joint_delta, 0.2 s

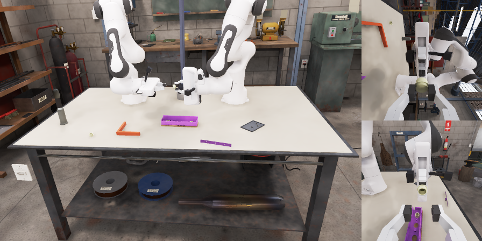R joints -16 12 33 144 102 77 24, 460 -46 240, 0 100 0, 100 0 0, 32. L joints -32 18 51 142 100 70 -67, 462 30 240, 0 -100 0, 0 0 100, 19. Camera 1770 239 674, -89 -14 -43, -13 99 -5

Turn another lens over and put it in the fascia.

L507506502495505494499481
